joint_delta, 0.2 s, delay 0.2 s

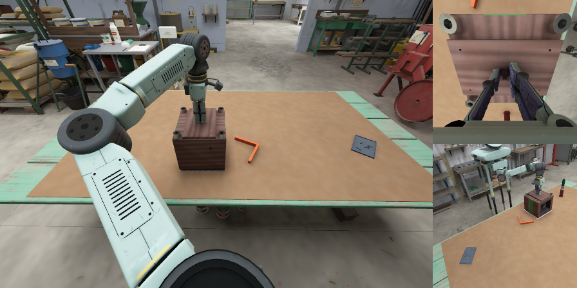R joints -48 105 78 79 76 104 56, 788 65 218, 0 0 -100, -100 0 0, 18. Torso joints 607. Base. Head 0 43. Camera 239 0 582, 73 0 -68, 0 -100 0

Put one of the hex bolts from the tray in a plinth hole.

R499503497500498503500499 B500500500
